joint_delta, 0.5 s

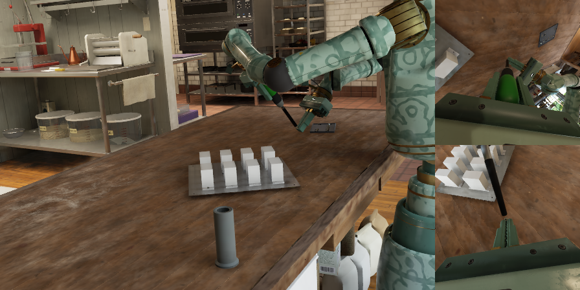R joints 62 41 -85 115 54 -48 -146, 454 -32 84, 36 61 -71, 86 -50 0, 2. L joints 74 22 -54 77 137 -121 -104, 513 67 223, -29 -51 -81, -17 -81 57, 34. Torso joints 306. Base. Camera -202 1546 476, 52 -82 -25, -85 -52 -7

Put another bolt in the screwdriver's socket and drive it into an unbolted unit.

R501500500499501500499498 L493498500503495506500467
